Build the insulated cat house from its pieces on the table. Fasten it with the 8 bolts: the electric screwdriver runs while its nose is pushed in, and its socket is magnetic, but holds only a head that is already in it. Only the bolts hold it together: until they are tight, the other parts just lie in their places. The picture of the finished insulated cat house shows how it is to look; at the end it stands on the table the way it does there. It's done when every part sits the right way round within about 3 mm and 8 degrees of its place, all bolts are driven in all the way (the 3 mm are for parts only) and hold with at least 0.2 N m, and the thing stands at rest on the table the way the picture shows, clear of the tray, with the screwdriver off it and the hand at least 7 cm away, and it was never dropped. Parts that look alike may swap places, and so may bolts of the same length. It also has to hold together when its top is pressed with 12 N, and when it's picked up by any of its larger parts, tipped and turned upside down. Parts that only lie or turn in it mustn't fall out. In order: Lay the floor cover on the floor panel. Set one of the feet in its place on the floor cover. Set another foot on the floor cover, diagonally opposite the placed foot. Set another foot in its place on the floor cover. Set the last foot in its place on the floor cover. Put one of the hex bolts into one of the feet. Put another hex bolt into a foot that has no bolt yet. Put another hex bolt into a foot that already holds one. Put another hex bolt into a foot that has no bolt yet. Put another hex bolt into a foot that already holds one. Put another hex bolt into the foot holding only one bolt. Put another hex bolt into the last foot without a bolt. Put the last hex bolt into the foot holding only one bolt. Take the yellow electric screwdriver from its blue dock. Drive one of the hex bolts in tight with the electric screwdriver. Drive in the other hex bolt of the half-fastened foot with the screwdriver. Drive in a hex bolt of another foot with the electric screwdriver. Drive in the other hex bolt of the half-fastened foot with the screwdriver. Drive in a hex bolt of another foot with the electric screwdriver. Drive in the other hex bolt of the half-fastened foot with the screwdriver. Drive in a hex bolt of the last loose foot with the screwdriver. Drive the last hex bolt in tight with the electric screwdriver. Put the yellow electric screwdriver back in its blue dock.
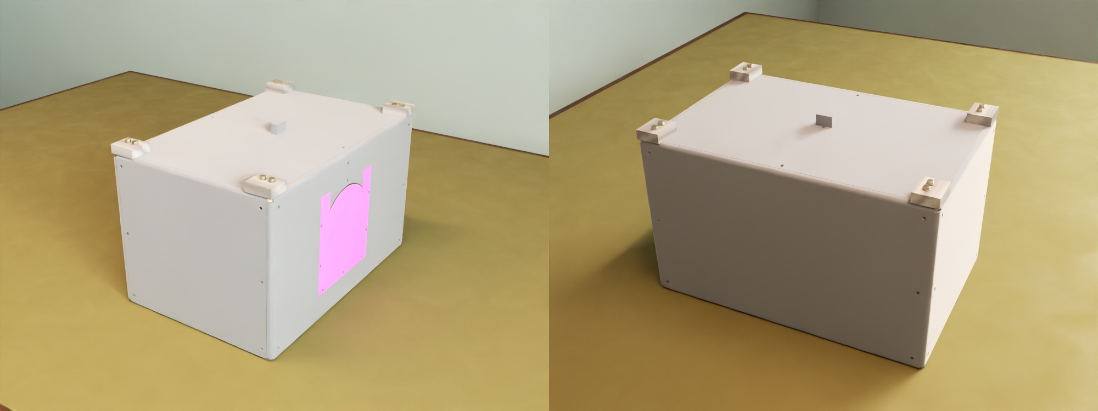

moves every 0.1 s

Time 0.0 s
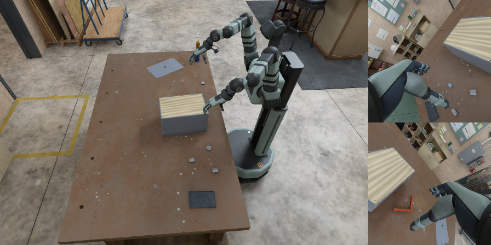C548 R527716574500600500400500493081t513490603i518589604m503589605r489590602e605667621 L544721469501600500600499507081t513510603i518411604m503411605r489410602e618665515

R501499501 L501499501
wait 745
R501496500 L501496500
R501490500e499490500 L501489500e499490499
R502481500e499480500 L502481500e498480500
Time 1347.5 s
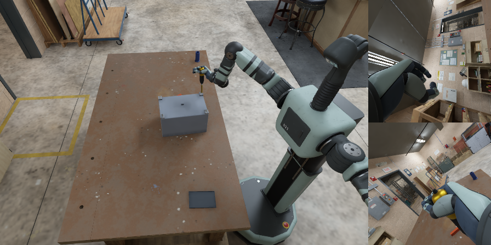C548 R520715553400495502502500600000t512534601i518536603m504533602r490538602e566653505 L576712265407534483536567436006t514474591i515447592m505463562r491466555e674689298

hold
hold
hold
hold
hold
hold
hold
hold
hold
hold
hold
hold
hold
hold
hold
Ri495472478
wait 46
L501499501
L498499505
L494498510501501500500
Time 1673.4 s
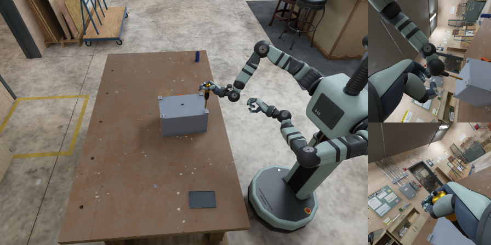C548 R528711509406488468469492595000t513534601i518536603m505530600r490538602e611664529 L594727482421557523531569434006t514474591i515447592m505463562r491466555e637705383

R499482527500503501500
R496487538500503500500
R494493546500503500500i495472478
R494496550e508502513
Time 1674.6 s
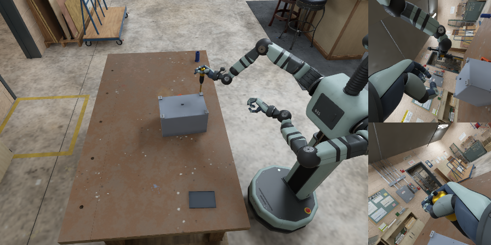C548 R522712547406487467468492594000t513534601i518536603m505530600r490538602e615665537 L594727482421557523531569434006t514474591i515447592m505463562r491466555e637705383

hold
hold
hold
hold
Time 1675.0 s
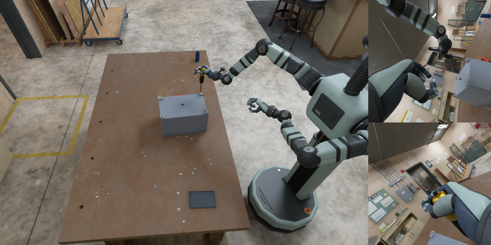C548 R522712547406487467468492594000t513534601i518536603m505530600r490538602e615666537 L594727482421557523531569434006t514474591i515447592m505463562r491466555e637705383

hold
hold
hold
hold
hold
hold
hold
hold
hold
hold
hold
hold
Ri495472478
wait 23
Ri495472478
hold
hold
hold
hold
hold
hold
hold
hold
hold
hold
R503499499
R504500499
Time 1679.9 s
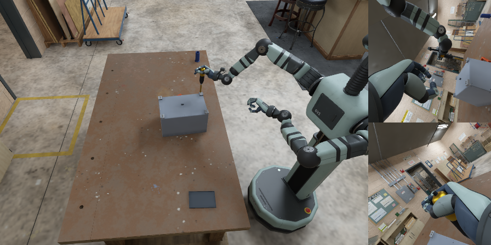C548 R522712547406487467468492594000t513534601i518536603m505530600r490538602e615666537 L594727482421557523531569434006t514474591i515447592m505463562r491466555e637705383

R505502498
R505502498
hold
hold
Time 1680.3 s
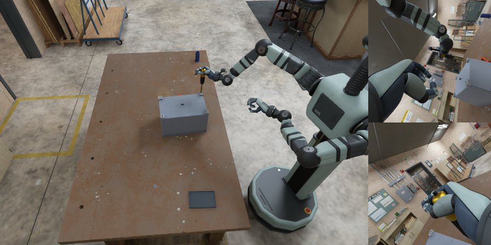C548 R523714547406487467468492594000t513534601i518536603m505530600r490538602e615666536 L594727482421557523531569434006t514474591i515447592m505463562r491466555e637705383

hold
hold
hold
hold
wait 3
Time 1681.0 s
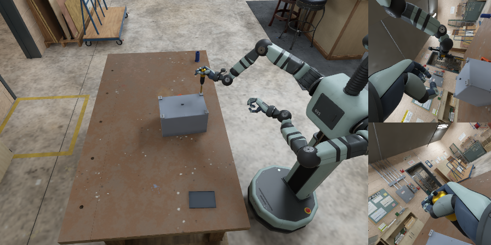C548 R523714547406487467468492594000t513534601i518537603m504530600r490538602e615666536 L594727482421557523531569434006t514474591i515447592m505463562r491466555e637705383

hold
Ri495472478
hold
hold
hold
Rt507519492
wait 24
Ri495472478
hold
hold
hold
hold
hold
hold
hold
hold
R502499499 L502500499
R502501499 L502502499
R502502499 L502503499
hold
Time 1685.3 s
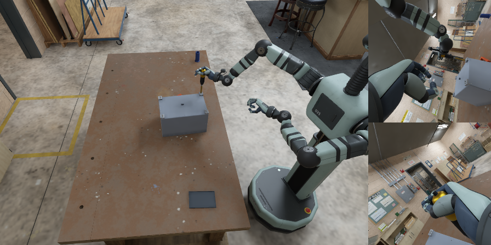C548 R523714547406487467468492594000t513534601i518537603m504530600r490538602e614667536 L594728482421557523531569434006t514474591i515447592m505463562r491466555e637705383

hold
hold
hold
hold
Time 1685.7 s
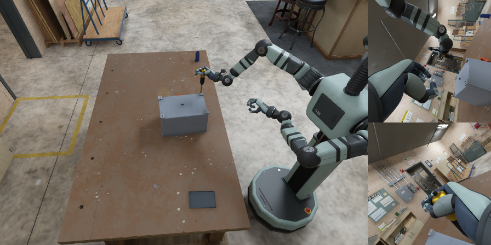C548 R523714547406487467468492594000t513534601i518537603m504530600r490538602e614667536 L594728482421557523531569434006t514474591i515447592m505463562r491466555e637706383

R502499499
hold
hold
hold
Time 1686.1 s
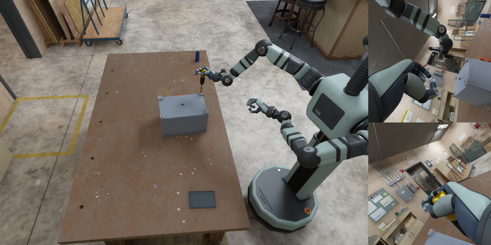C548 R523714547406487467468492594000t513534601i518537603m504530600r490538602e614667536 L594728482421557523531569434006t514474591i515447592m505463562r491466555e637706383

hold
hold
hold
hold
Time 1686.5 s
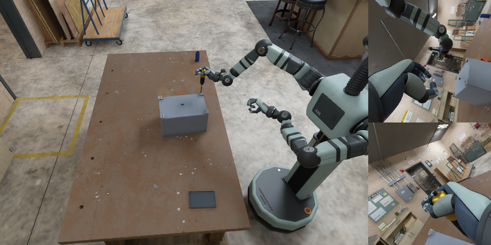C548 R523714547406487467468492594000t513534601i518537603m504530600r490538602e614667536 L594728482421557523531569434006t514474591i515447592m505463562r491466555e637706383

hold
hold
Ri495472478
hold
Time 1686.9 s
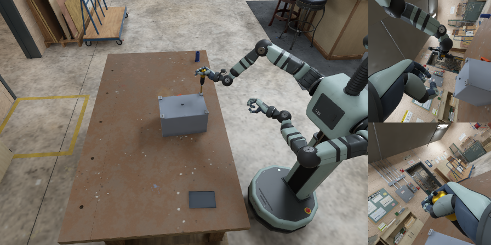C548 R523714547406487467468492594000t513534601i518537603m504530600r490538602e614667536 L594728482421557523531569434006t514474591i515447592m505463562r491466555e637706383

hold
hold
hold
hold
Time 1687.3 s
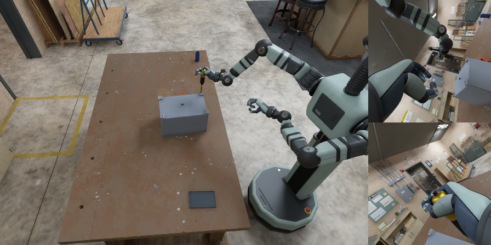C548 R523714547406487467468492594000t513534601i518537603m504530600r490538602e614667536 L594728482421557523531569434006t514474591i515447592m505463562r491466555e637706383

hold
hold
hold
hold
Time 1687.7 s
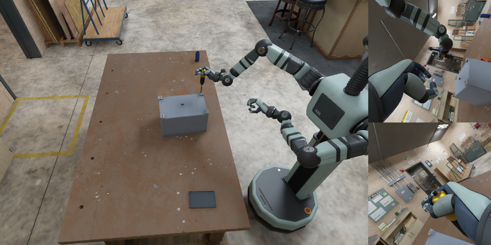C548 R523714547406487467468492594000t513534601i518537603m504530600r490538602e614667536 L594728482421557523531569434006t514474591i515447592m505463562r491466555e637706383

hold
hold
hold
hold
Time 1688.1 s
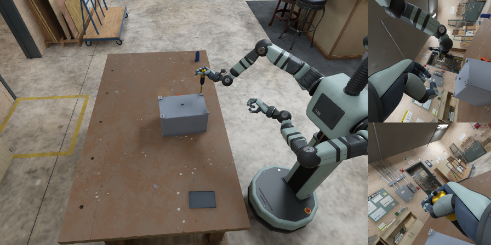C548 R523714547406487467468492594000t513534601i518537603m504530600r490538602e614667536 L594728482421557523531569434006t514474591i515447592m505463562r491466555e637706383

hold
hold
hold
hold
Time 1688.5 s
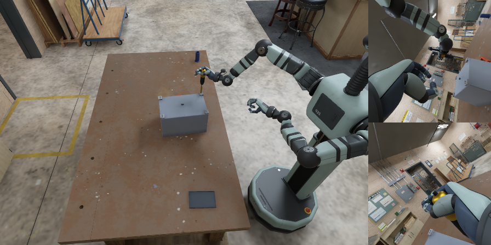C548 R523714547406487467468492594000t513534601i518537603m504530600r490538602e614667536 L594728482421557523531569434006t514474591i515447592m505463562r491466555e637706383

hold
hold
hold
hold
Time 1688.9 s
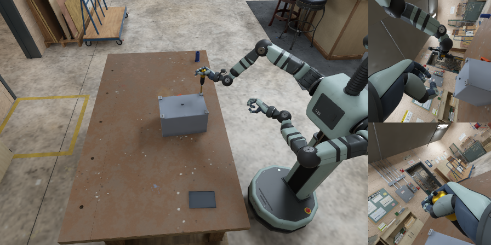C548 R523714547406487467468492594000t513534601i518537603m504530600r490538602e614667536 L594728482421557523531569434006t514474591i515447592m505463562r491466555e637706383

hold
hold
Ri495472478
hold
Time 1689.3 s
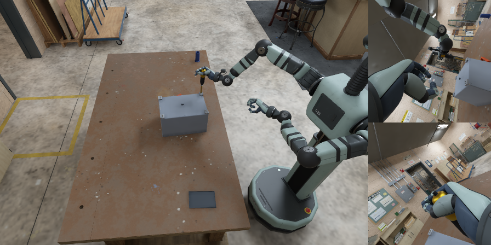C548 R523714547406487467468492594000t513534601i518537603m504530600r490538602e614667536 L594728482421557523531569434006t514474591i515447592m505463562r491466555e637706383

hold
hold
hold
hold
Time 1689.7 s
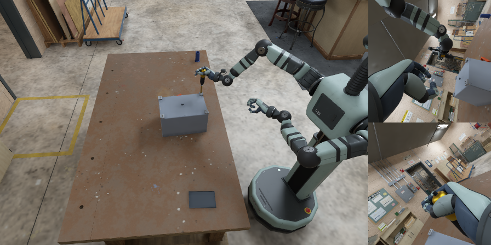C548 R523714547406487467468492594000t513534601i518537603m504530600r490538602e614667536 L594728482421557523531569434006t514474591i515447592m505463562r491466555e637706383

hold
hold
hold
hold
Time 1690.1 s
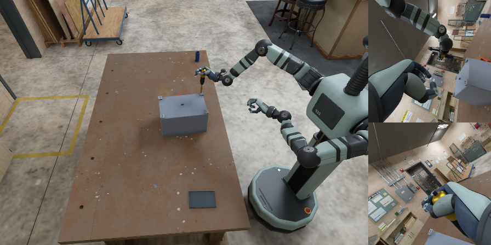C548 R523714547406487467468492594000t513534601i518537603m504530600r490538602e614667536 L594728482421557523531569434006t514474591i515447592m505463562r491466555e637706383

hold
hold
hold
hold
